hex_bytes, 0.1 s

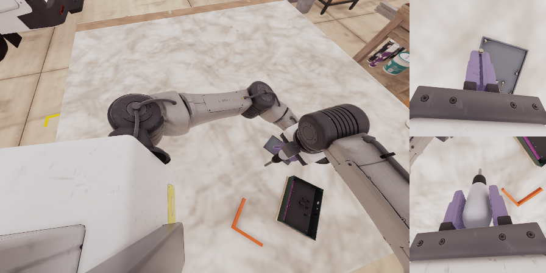R 263 392 137, 19 98 8, 42 0 -91, 34. L 355 635 225, -51 80 32, 58 4 82, 2. Base. Camera 1455, 0 91 42, 100 0 0

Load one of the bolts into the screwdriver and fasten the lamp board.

800800800800800800DB48307EA81D8E68806CFF83800800800
